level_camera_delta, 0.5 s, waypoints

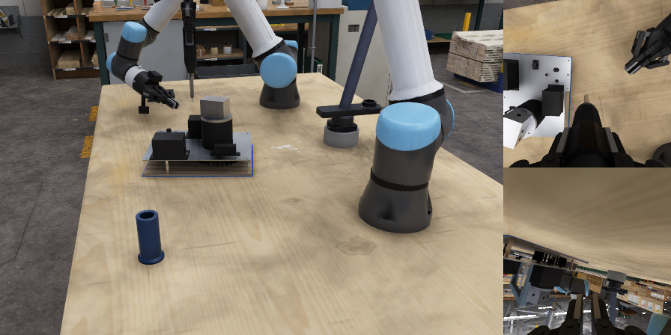R -258 438 1465, 74 32 -59, 55 23 80, 8. L -169 204 1328, -2 100 3, -7 -3 100, 34. Camera 510, 0 41 91, 100 0 0

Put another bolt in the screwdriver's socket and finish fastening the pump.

R469500608498482559501 L568461415499500499490
